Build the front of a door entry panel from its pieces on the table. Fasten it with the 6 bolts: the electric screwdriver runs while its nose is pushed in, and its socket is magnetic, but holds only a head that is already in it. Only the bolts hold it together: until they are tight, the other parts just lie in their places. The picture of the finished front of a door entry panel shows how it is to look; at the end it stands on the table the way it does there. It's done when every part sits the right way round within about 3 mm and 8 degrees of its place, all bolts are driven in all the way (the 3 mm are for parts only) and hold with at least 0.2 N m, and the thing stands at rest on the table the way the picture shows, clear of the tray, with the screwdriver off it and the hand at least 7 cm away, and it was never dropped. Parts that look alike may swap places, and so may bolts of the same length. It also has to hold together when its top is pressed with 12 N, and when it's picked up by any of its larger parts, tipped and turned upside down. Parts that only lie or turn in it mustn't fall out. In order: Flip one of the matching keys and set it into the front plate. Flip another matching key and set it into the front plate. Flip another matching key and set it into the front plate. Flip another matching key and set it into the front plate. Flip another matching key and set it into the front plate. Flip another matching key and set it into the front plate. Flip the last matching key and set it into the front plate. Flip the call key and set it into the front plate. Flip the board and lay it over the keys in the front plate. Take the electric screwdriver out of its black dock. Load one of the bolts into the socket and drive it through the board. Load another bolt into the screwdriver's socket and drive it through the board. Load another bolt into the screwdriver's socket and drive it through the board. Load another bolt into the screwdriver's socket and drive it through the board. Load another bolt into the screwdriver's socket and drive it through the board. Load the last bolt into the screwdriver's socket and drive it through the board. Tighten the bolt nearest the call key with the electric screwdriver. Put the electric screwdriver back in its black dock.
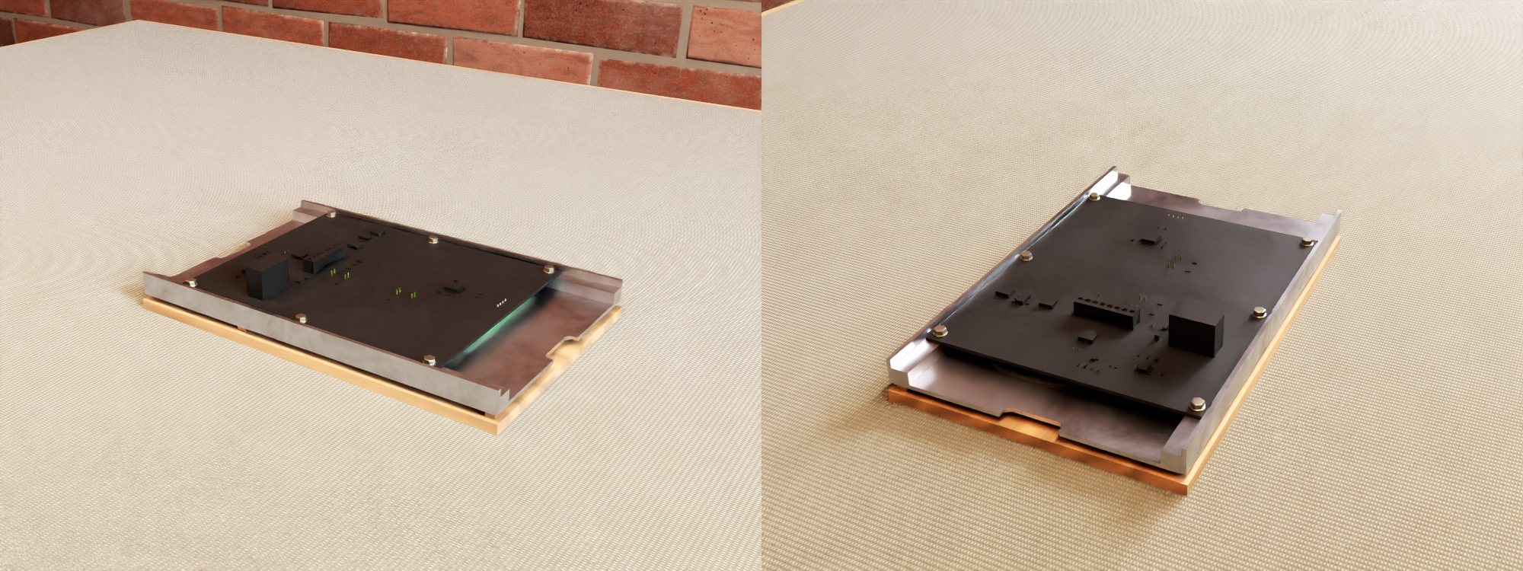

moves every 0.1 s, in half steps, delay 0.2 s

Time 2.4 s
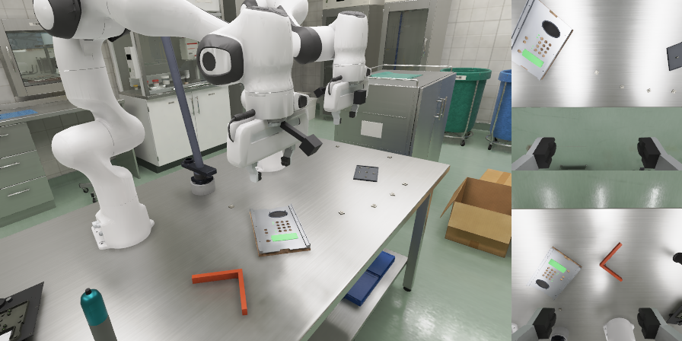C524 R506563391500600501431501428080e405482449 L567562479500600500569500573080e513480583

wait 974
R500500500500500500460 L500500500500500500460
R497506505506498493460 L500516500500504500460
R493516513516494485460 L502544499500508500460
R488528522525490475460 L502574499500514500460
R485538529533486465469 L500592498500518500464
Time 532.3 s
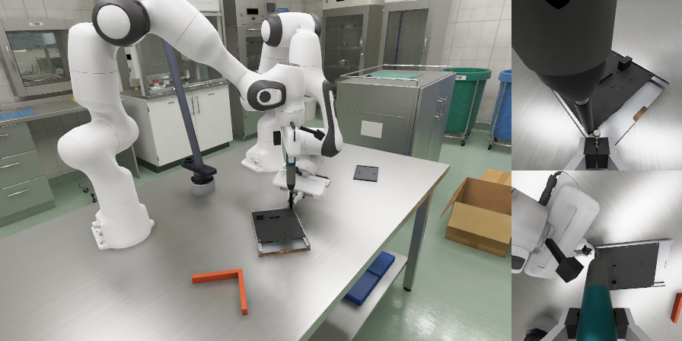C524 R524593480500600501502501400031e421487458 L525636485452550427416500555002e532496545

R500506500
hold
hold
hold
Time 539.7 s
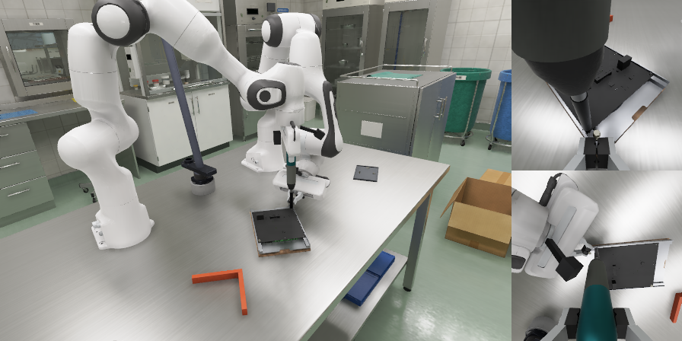C524 R524592480500600501502501400031e421486458 L525636485452550427416500555002e533497544

R498504500
R498506500
R498508500
R496510499
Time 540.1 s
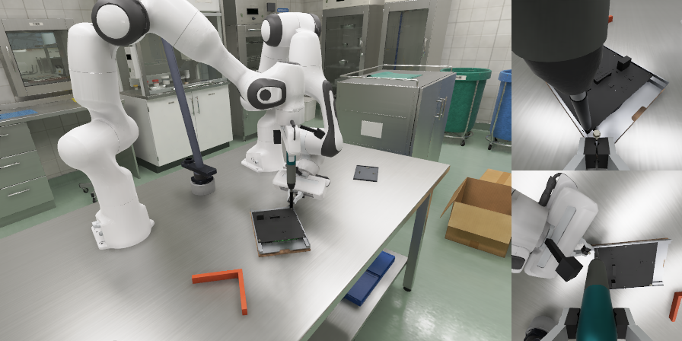C524 R524592480500600500502500400031e420486459 L525636485452550427416500555002e532496545

R496510499
hold
R498508500
hold
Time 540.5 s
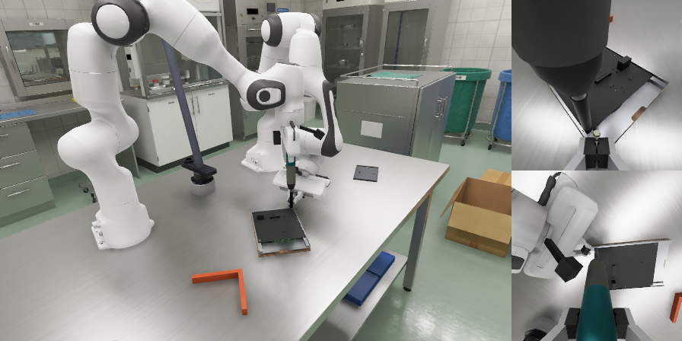C524 R524592480500600501503501400031e420486459 L525636485452550427416500555002e532496545

hold
R498508500
hold
R500506500
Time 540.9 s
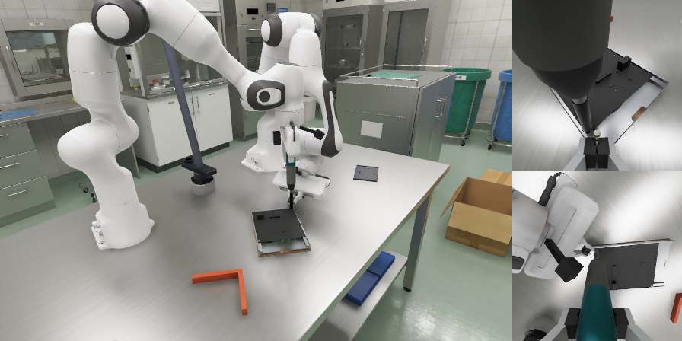C524 R524593480501600501503501400031e420486458 L525636485452550427416500555002e532496545

hold
R498506501
R496506501
hold
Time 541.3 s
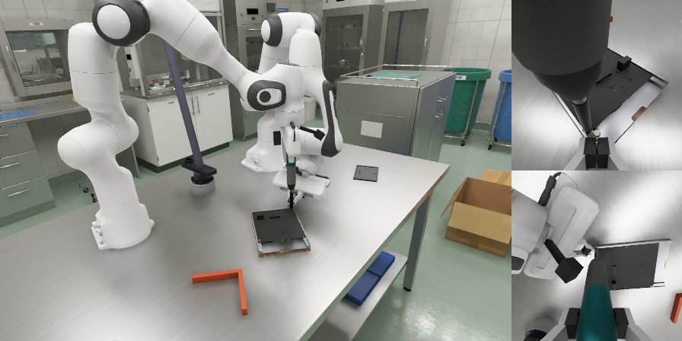C524 R524593480500600501502501400031e421487458 L525636485452550427416500555002e532496545

R497506497
R495506497
R497506497
R499506498
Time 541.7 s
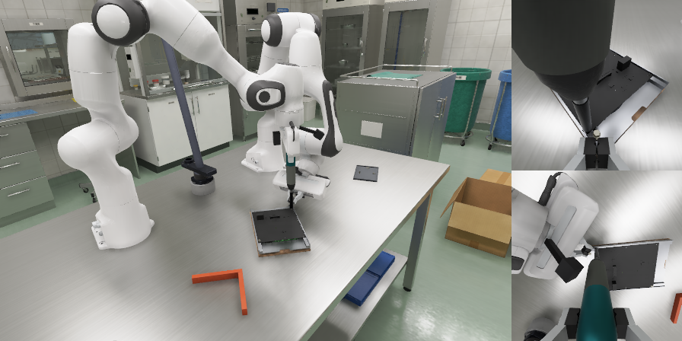C524 R524593480501600501503501400031e420486459 L525636485452550427416500555002e532496545

hold
R499506498
R500506498
R500506500
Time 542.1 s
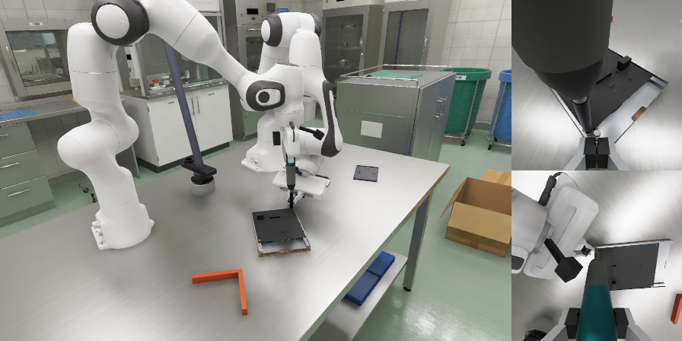C524 R524593480501600501503501400031e420486458 L525636485452550427416500555002e532496545

hold
hold
R498508500
hold
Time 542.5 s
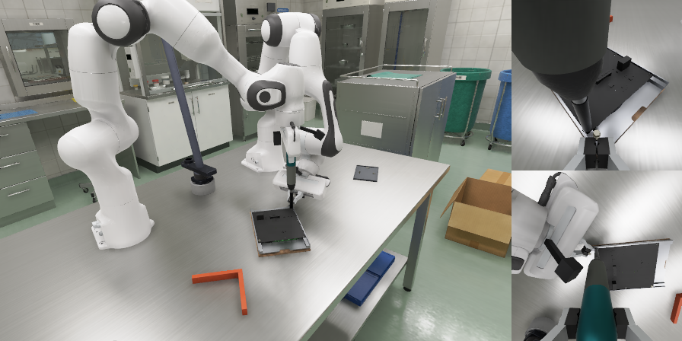C524 R524593480500600501502501400031e421487458 L525636485452550427416500555002e532496545

hold
hold
L500502500
hold
